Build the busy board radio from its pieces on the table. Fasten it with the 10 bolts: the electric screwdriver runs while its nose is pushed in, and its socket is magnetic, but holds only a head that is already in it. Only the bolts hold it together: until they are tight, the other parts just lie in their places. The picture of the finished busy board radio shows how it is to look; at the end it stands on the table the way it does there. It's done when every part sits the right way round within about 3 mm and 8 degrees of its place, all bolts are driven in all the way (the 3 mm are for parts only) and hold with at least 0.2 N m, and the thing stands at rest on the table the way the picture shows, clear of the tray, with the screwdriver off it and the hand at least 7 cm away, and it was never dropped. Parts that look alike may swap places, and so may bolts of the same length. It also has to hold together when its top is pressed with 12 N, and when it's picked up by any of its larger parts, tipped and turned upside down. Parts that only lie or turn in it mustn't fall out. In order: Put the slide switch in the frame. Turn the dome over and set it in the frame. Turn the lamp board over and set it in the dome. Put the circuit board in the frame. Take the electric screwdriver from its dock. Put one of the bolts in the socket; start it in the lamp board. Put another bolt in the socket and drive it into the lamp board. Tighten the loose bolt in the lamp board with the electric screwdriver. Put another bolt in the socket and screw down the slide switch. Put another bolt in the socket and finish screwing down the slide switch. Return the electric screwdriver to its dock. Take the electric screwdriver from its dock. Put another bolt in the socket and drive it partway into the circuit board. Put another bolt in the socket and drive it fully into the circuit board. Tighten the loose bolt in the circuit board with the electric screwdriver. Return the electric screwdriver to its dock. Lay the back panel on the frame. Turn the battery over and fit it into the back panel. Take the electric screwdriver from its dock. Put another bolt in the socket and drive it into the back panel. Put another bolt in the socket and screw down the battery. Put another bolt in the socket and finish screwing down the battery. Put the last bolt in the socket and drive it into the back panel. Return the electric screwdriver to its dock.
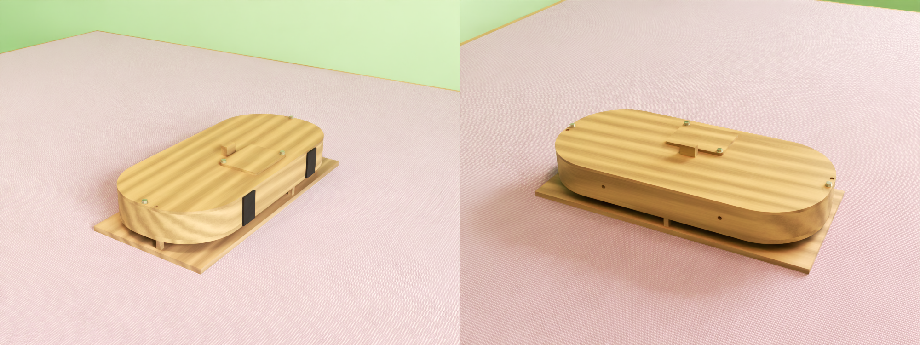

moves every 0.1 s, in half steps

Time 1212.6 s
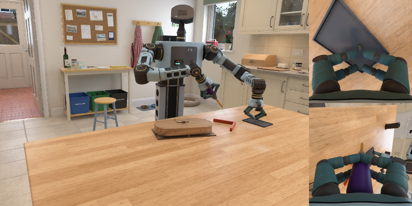C514 R592577612560574530572433519000t519493605i519506603m481513607r481487608e483544599 L658612605501600497402501518008t519512609i519488609m481488609r481512609e660551683

L497526504498492501500
L497526502
L497522502
L498518501
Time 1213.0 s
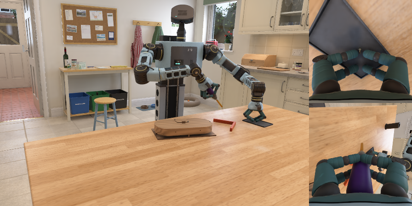C514 R592576612560574530572434519000t519493605i519506603m481513607r481487608e483544599 L658616605500600497401501515008t519512609i519488609m481489608r481512608e659552683

L498514501
L498514501
Lt500496501i500504501m500503502r500497502
hold
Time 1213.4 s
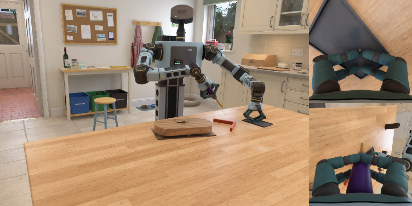C514 R592576613560574530572433519000t519493605i519506603m481513607r481487608e483544599 L658616605500600497401501515004t519510608i519490608m481490607r481510607e659553682

Lt500496501i500504501m500503502r500497502
Lt500496501i500504501m500503502r500497502
Li500504501m500503502r500497502
L499510503t500500501i500501500m500500501r500500501
